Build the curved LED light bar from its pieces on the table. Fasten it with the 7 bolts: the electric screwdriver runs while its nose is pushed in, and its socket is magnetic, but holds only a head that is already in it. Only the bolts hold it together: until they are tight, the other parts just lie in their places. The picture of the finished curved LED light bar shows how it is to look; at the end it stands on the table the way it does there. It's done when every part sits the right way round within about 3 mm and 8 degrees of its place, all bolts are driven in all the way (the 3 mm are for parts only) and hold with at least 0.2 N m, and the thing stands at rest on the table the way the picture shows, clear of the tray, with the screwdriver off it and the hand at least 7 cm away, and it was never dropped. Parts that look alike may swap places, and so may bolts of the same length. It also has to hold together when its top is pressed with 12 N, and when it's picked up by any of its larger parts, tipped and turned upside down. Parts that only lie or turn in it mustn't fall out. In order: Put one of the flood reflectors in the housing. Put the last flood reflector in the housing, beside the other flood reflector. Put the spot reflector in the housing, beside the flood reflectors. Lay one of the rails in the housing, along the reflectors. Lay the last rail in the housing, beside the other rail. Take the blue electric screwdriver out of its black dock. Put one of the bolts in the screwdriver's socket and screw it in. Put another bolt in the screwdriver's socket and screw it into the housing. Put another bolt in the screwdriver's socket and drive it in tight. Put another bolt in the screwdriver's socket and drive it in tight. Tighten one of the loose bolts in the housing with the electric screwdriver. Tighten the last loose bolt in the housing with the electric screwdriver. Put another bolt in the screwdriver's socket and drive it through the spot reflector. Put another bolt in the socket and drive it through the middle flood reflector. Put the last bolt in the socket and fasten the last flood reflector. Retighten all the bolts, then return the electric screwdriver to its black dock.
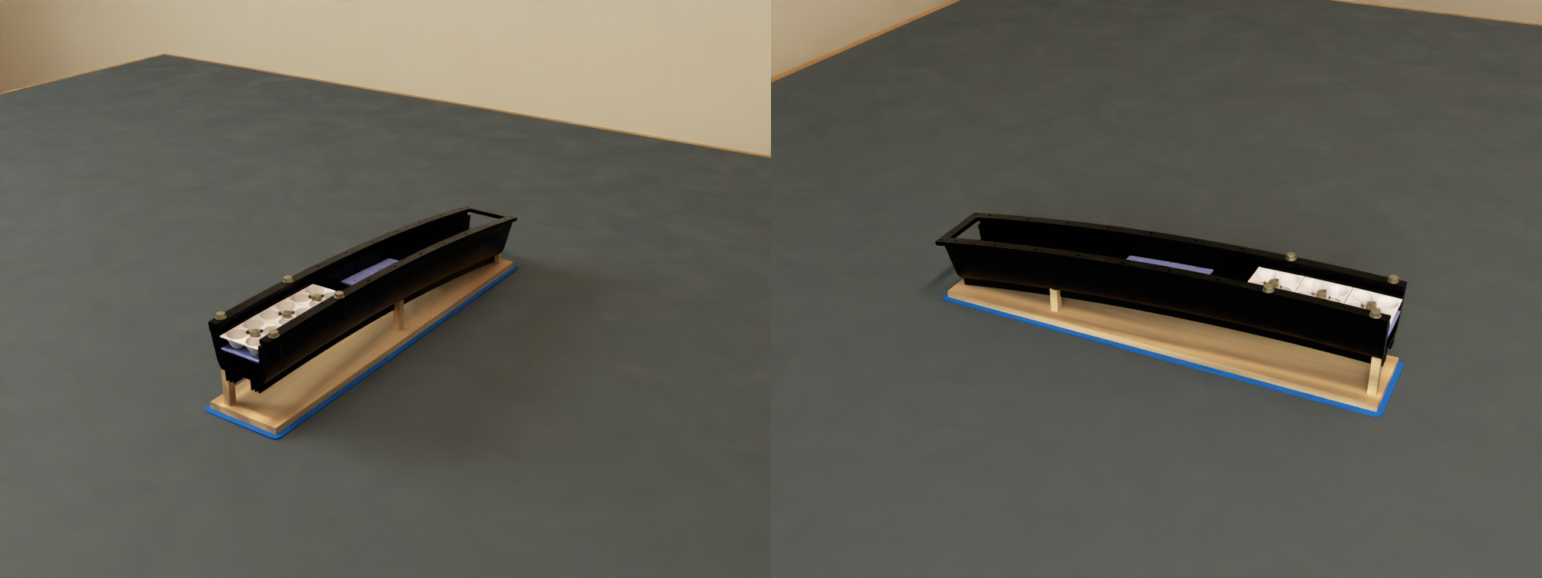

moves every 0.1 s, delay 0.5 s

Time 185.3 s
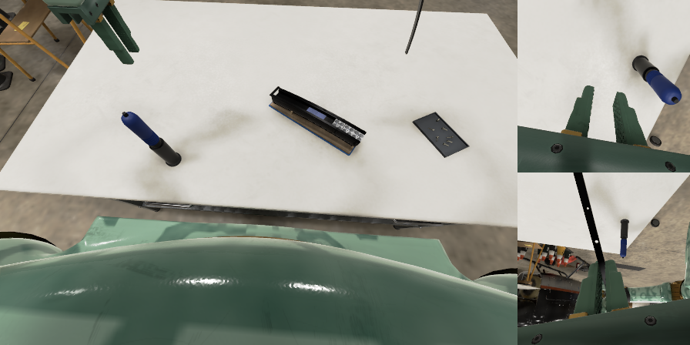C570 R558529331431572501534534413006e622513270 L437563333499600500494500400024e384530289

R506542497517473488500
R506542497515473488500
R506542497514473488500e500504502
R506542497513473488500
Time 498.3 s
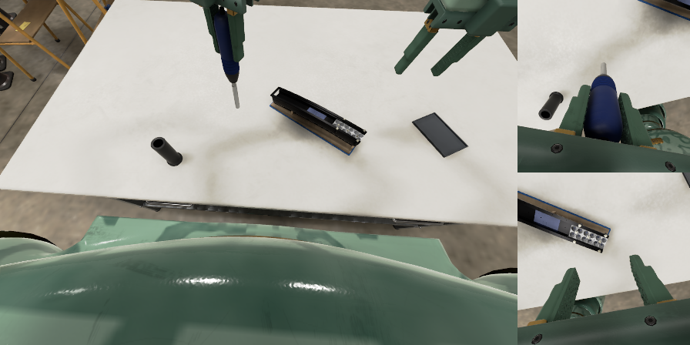C570 R578563324499600501600501493060e624526272 L487558328499600499584501445032e418508305

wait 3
L499499499
L494499497500498500500
L487498494500496500500
L476498490500494500500
L466498486500491500500
L457498482500488500500
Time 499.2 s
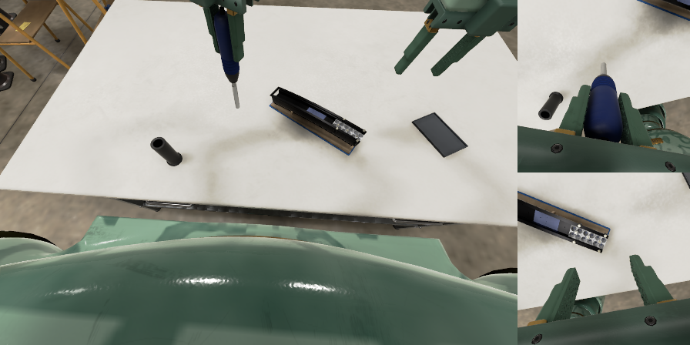C570 R578563324499600501600501493060e624526272 L487558328499600499584501445032e418508305

L453497479500486500500
L451497478499486501500
L449497478499486501500
L449497479499486500500
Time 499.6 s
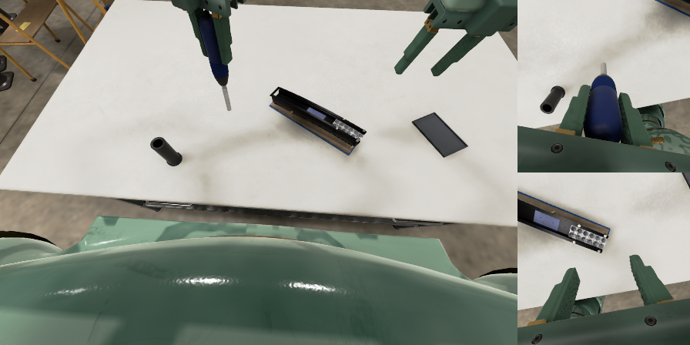C570 R578563324499600501600501493060e624526272 L476558324499600500589501455032e409508301

L450498480499486500500
L456502482500487501500
L463506484500489501500
L474510489499492501500
